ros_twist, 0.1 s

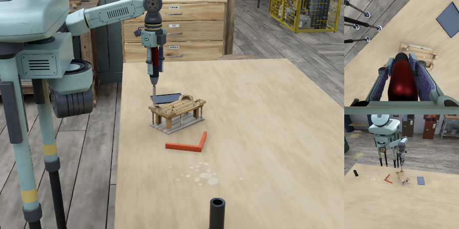R 474 356 247, 0 0 -100, 61 79 0, 35. Base. Camera 477 -1224 760, 4 91 -41, 100 -4 0

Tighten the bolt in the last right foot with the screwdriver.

twist: {linear: {x: 0.008, y: -0.003, z: -0.008}, angular: {x: -0.04, y: -0.01, z: 0.00}}
gripper: {position: 0.000}
cmd_vel: {linear: {x: 0.000, y: 0.000}, angular: {z: 0.00}}
